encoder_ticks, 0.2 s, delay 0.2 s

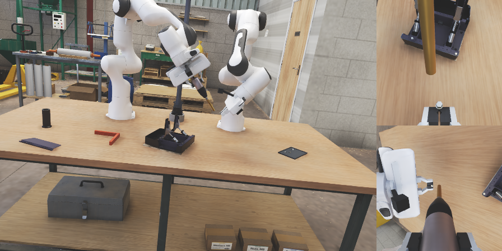R joints 39 0 7 127 49 33 10, 457 91 333, 3 61 -79, -2 -79 -61, 37. L joints -7 -8 13 153 60 50 49, 451 238 195, -1 -64 -77, -100 2 0, 2. Camera 1781 46 527, -95 2 -30, -1 99 10
2493,2045,2124,3494,2609,2423,2159,37,1963,1958,2197,3784,2725,2620,2600,2

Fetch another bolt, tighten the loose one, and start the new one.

2499,2036,2130,3500,2671,2416,2114,27,1963,1958,2197,3784,2725,2620,2601,0
